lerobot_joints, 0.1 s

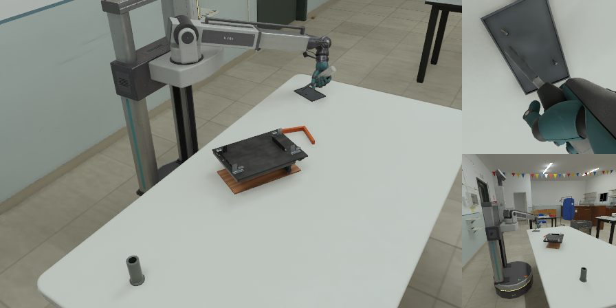R joints -50 77 240 -34 -93 -36, 541 392 82, 16 -93 -32, 23 36 -91, 0, tips 37 65 102, 19 31 74, 5 29 74, -8 26 68, -21 27 68. Torso joints 675. Base. Camera 1379 -1503 1103, -49 66 -57, 82 56 -4
{"j1.pos": -50.3, "j2.pos": 77.0, "j3.pos": 240.3, "j4.pos": -33.5, "j5.pos": -92.9, "j6.pos": -36.0, "grip.pos": 0, "thumb_x.pos": 36.5, "thumb_y.pos": 65.2, "thumb_z.pos": 102.0, "index_x.pos": 19.2, "index_y.pos": 31.4, "index_z.pos": 73.5, "middle_x.pos": 5.5, "middle_y.pos": 28.7, "middle_z.pos": 74.0, "ring_x.pos": -8.4, "ring_y.pos": 26.1, "ring_z.pos": 68.4, "little_x.pos": -20.8, "little_y.pos": 27.3, "little_z.pos": 67.5, "t1.pos": 675.0, "forward.pos": 0.0, "left.pos": 0.0, "turn_left.pos": 0.0}

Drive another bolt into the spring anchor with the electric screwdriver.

{"j1.pos": -50.9, "j2.pos": 77.1, "j3.pos": 247.3, "j4.pos": -32.3, "j5.pos": -92.6, "j6.pos": -36.6, "grip.pos": 0, "thumb_x.pos": 33.7, "thumb_y.pos": 71.4, "thumb_z.pos": 98.5, "index_x.pos": 19.0, "index_y.pos": 30.4, "index_z.pos": 65.6, "middle_x.pos": 5.6, "middle_y.pos": 28.7, "middle_z.pos": 70.9, "ring_x.pos": -8.2, "ring_y.pos": 27.1, "ring_z.pos": 58.4, "little_x.pos": -17.7, "little_y.pos": 28.3, "little_z.pos": 52.5, "t1.pos": 675.1, "forward.pos": 0.0, "left.pos": 0.1, "turn_left.pos": 0.0}
